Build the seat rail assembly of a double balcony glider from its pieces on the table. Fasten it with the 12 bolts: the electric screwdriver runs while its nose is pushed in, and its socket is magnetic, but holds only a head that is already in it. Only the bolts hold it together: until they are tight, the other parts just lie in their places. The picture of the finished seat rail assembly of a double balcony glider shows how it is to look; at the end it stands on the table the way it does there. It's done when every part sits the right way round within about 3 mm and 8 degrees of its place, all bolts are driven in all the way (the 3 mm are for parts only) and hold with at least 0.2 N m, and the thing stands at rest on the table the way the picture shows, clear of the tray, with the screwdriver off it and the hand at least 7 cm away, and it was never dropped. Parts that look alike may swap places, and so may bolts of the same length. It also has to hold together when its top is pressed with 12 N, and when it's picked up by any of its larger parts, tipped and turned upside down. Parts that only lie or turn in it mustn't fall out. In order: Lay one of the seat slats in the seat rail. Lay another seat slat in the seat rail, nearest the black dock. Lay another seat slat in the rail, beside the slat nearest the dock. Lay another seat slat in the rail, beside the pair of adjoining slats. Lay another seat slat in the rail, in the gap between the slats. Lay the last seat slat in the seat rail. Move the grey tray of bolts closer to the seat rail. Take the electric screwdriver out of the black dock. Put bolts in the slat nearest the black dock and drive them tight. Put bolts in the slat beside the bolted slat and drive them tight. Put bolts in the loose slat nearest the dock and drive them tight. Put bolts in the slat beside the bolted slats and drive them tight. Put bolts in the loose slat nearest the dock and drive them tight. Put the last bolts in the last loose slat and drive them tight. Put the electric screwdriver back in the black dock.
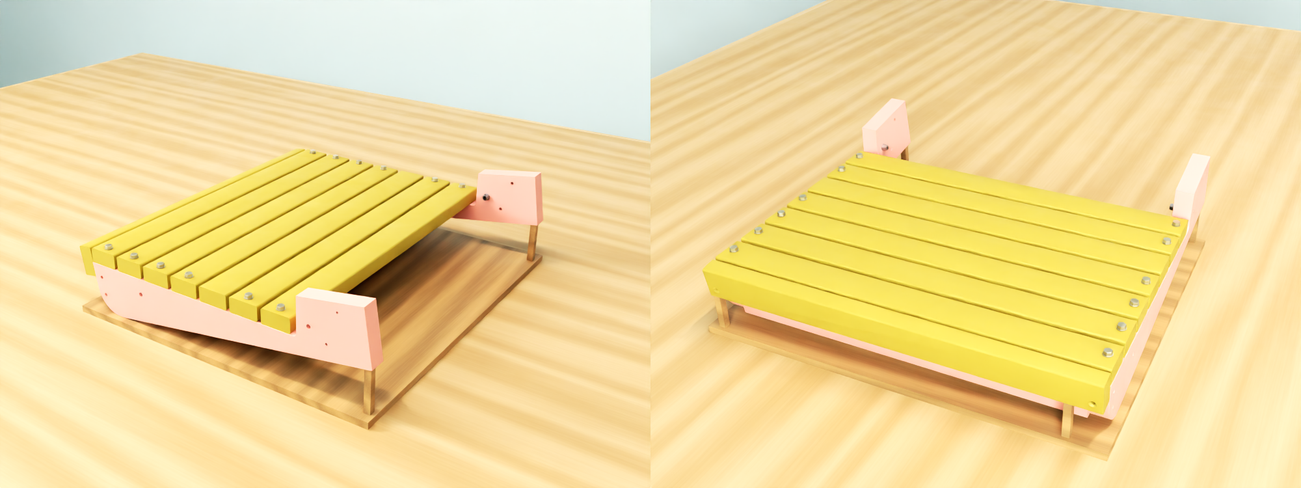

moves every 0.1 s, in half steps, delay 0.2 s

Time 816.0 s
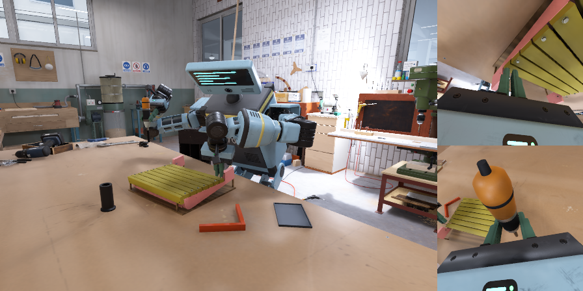C513 R415536539475557422405501531035e397558629 L499580472505591541404492528005e571539467

hold
L498502499
hold
L500502500
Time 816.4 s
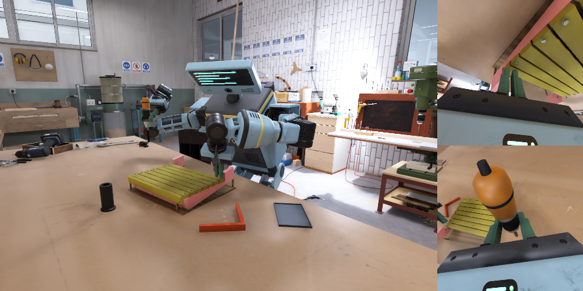C513 R415536540475557422405501531035e397558629 L499581472505591541404492528005e571540467

L500504500
hold
L500500500
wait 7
L500498500
hold
hold
hold
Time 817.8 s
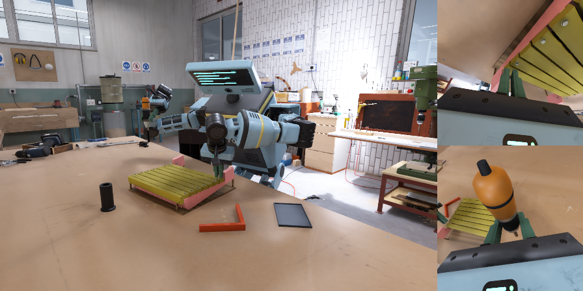C513 R415536539475557422405501531035e397558629 L499581472505591541404492528005e571540467

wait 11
L503500500
L506500499
hold
L500502500
hold
